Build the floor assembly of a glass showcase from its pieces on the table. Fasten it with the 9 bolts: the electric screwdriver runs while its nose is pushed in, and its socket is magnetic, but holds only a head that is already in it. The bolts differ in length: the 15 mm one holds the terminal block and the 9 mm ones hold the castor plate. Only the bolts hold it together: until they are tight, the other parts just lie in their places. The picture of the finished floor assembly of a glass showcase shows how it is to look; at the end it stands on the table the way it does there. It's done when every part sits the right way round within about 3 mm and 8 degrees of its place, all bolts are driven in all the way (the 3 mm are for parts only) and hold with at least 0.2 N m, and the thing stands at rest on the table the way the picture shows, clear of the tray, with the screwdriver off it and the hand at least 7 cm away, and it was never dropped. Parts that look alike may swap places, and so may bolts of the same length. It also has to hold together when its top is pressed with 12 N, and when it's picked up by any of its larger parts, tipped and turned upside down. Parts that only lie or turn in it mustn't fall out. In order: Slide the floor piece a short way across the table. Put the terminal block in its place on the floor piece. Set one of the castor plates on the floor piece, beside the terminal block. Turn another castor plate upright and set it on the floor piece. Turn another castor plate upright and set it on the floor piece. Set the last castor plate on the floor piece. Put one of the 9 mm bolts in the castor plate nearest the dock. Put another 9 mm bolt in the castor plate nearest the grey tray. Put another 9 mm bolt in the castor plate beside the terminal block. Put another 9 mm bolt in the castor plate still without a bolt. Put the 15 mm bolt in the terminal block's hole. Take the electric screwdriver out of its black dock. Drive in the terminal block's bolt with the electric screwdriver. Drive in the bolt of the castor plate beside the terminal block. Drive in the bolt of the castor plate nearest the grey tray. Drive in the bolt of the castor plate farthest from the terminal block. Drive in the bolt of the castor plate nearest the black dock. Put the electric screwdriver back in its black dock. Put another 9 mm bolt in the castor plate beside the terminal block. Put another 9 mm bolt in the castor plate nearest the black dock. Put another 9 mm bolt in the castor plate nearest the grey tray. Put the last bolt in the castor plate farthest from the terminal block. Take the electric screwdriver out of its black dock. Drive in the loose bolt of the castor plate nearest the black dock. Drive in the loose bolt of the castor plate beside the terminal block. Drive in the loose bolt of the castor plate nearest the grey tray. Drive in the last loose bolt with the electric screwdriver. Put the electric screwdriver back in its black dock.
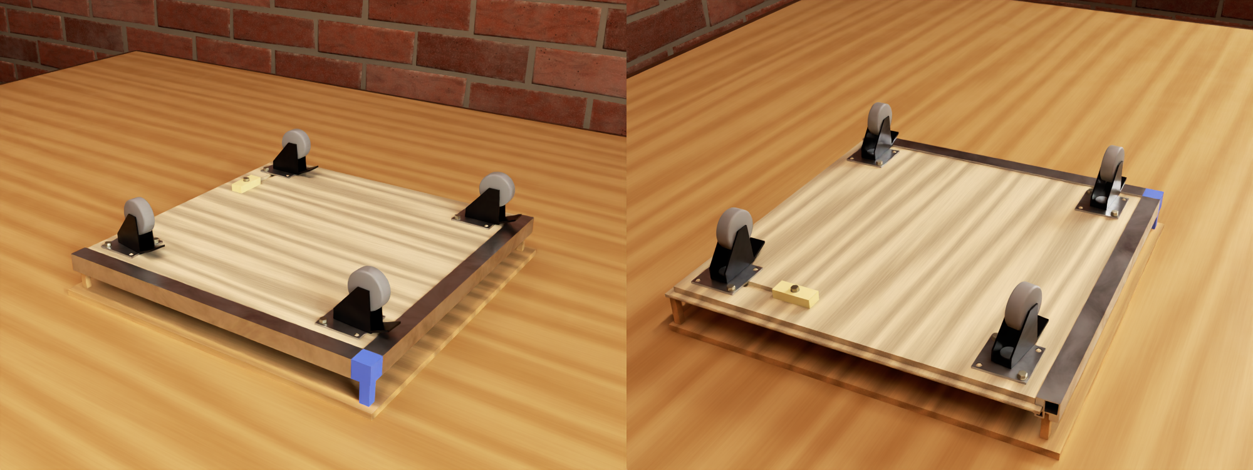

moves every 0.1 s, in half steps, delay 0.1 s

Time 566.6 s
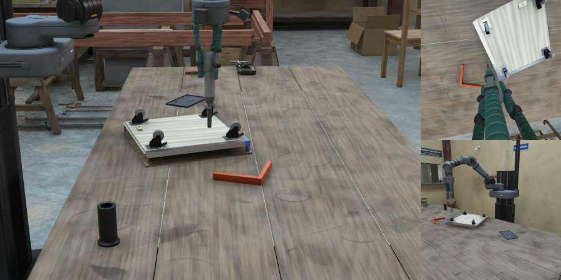C520 R499607665498600502439498580033e449520690

B500462500
B500470501
B500479501
B500489500
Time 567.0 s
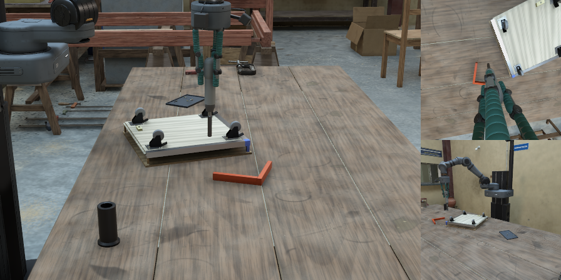C520 R499607647498600502439497579033e449520673

hold
hold
hold
hold
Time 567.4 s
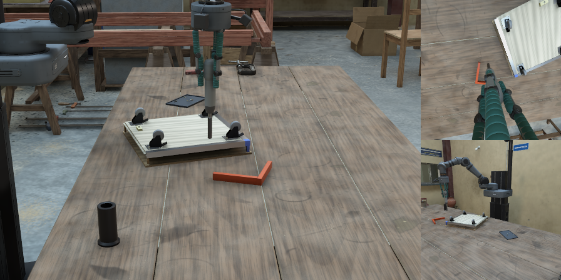C520 R499607645498600501439498579033e449520670

hold
hold
hold
hold
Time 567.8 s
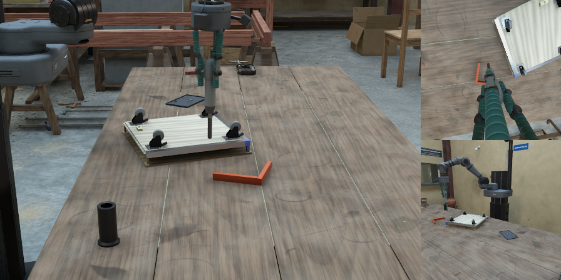C520 R499607645498600501439498579033e449520670

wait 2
R500498503
R502498510500502500500
R505498522500504500500
R510496539500508500500
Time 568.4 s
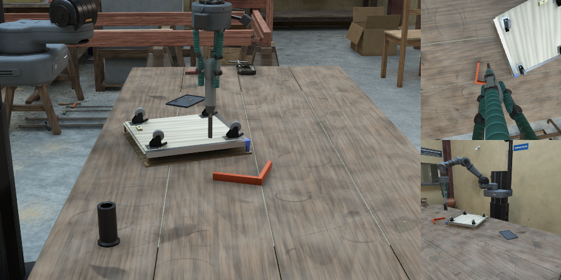C520 R500607646498600501440498580033e449520671

R517494555500512500500
R523492573498516499500
R526494586498520499500
R525498590500520500500
